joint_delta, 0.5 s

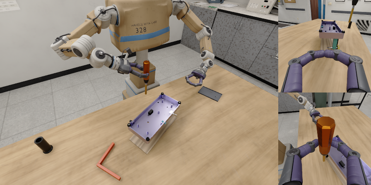R joints 49 64 -36 105 -60 27 147, 419 -223 325, 23 86 -46, 97 -26 0, 22, tips 0 -19 145, 0 19 146. L joints 45 38 -77 74 -5 33 142, 474 83 157, 33 -93 -15, -94 -34 8, 0, tips 0 6 130, 0 -6 131. Torso joints 545. Base. Camera 911 -528 717, -65 35 -68, 49 87 -2

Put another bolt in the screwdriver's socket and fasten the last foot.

R466467583495436480485485t500527487i500460477 L406458742485264468342500t500499499i500504498 T467 B500500500
